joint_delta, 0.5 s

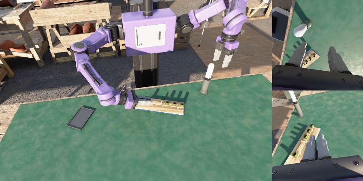R joints 94 42 73 74 5 -73 109, 584 -91 169, -8 90 -43, 100 9 0, 9. L joints 153 53 39 103 -23 -107 -10, 472 305 277, -1 0 -100, 97 22 -1, 56. Torso joints 667. Base. Camera 1143 -174 779, -73 4 -68, 11 99 -7

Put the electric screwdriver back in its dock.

R500500500500500500501501 L502497495498497508515500 B500500500
